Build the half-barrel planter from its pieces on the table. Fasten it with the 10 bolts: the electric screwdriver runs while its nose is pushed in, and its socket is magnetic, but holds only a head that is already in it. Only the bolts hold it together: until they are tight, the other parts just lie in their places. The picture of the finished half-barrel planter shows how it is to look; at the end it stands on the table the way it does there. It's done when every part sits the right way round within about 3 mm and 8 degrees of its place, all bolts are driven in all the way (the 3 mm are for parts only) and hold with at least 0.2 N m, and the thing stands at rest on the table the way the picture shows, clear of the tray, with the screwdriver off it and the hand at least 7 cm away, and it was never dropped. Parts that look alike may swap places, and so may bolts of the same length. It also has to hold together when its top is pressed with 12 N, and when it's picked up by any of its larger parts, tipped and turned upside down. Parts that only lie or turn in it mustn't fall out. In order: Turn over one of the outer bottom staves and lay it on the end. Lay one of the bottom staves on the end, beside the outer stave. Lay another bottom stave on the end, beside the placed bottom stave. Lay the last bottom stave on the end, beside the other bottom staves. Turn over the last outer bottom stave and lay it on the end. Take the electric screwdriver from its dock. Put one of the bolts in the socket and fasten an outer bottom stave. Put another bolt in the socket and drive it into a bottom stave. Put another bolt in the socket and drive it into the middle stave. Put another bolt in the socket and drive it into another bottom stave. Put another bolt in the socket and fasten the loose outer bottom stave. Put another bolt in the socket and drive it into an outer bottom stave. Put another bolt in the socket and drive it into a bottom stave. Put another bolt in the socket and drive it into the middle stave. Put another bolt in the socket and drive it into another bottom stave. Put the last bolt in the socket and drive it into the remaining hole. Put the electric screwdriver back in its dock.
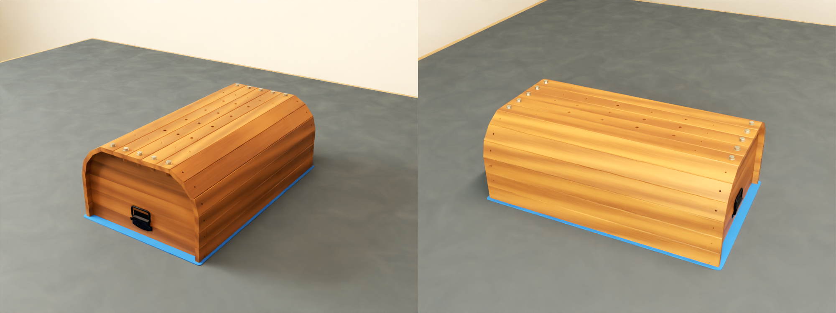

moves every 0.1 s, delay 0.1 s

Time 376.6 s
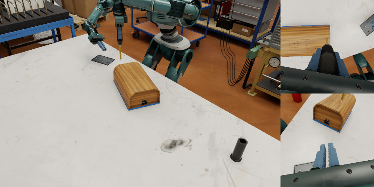C536 R441672608556556439452462421008e429626712 L474628558500600500490500599031e545581536

R481515525506477534500 L530497448
R481516526508475533500 L528497450499500500500
R481517526510474531500 L528498451
R481517524511473528500 L529499452
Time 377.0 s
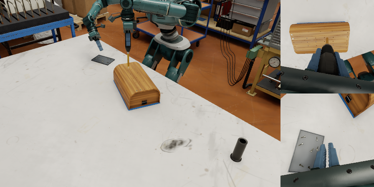C536 R433679618537584460501457410008e427620712 L486628536500600500490500599031e560583531

R483517523512472526500 L529500452
R484518523513473523500 L528502453
R486519521513477518500 L528505454
R488520517511482513500 L526507458e516504498
